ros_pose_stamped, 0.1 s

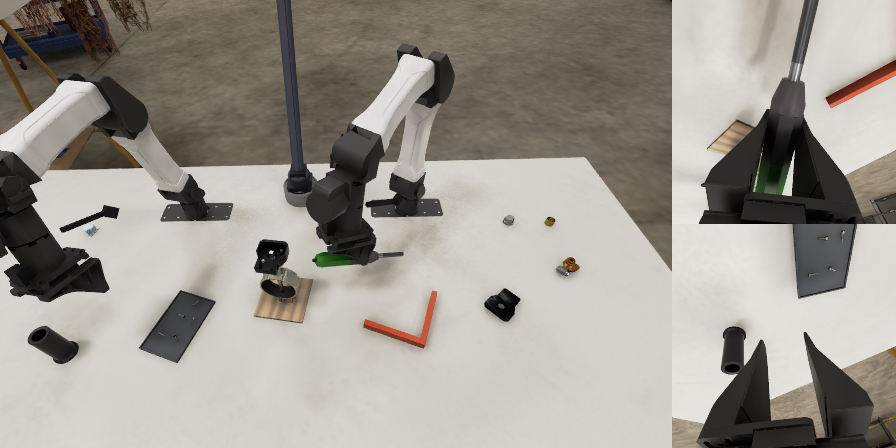R 400 -351 157, 27 9 -96, 25 95 16, 40. L 299 162 98, 26 -9 -96, 89 42 20, 30. Camera 752 130 717, -66 -3 -75, 0 100 -3
right_pose: {position: {x: 0.4004, y: -0.3514, z: 0.1572}, orientation: {x: 0.136, y: 0.980, z: 0.065, w: 0.127}}
right_gripper: {position: 0.0400}
left_pose: {position: {x: 0.2995, y: 0.1620, z: 0.0978}, orientation: {x: 0.539, y: 0.830, z: 0.034, w: 0.136}}
left_gripper: {position: 0.0303}

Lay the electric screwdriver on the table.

right_pose: {position: {x: 0.3840, y: -0.3771, z: 0.1569}, orientation: {x: 0.150, y: 0.981, z: 0.023, w: 0.117}}
left_pose: {position: {x: 0.2835, y: 0.1782, z: 0.0855}, orientation: {x: 0.565, y: 0.820, z: 0.047, w: 0.080}}
left_gripper: {position: 0.0203}
